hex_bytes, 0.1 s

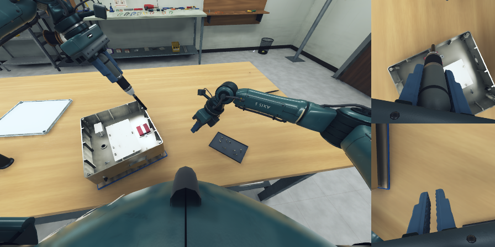R 41 442 366, -44 90 1, 65 31 69, 10. L -220 210 394, 39 92 2, -12 7 -99, 29. Base. Head 0 48. Camera 517, 0 74 67, 100 0 0

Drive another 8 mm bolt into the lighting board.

7938507EC7AD7DFA36E8B71F7D278381774665BDB9800800800800800
